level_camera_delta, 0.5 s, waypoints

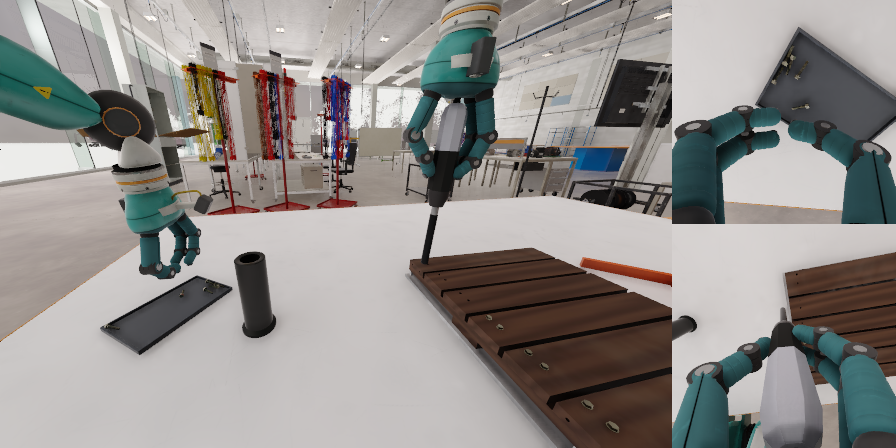R 148 32 321, -1 100 3, 100 1 8, 18, tips 0 -18 144, 12 16 146, -12 18 146. L -273 208 343, 2 99 12, 8 12 -99, 6, tips 0 12 130, 12 -11 131, -12 -11 130. Base. Head -4 20. Camera 255, 0 34 94, 100 0 0

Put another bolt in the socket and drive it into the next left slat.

R500499500500500500485t500527486i500477489m500477490 L493499497495516505499t500499499i500500500m500500500 B500500500 E501500
